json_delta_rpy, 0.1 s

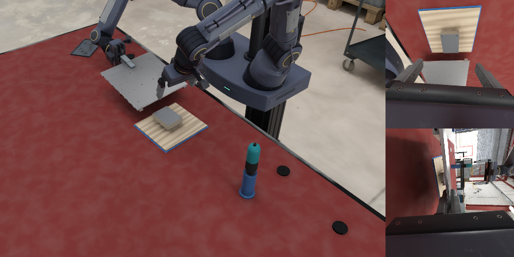R 462 -189 98, -5 99 -16, -1 16 99, 4. L 486 141 194, -4 -42 -91, 100 -8 -1, 110. Base. Camera 1029 912 872, -46 -58 -67, -79 62 0

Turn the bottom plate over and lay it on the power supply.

{"right": {"position": {"x": 0.6, "y": 2.2, "z": 0.6}, "grip": 0.00}}
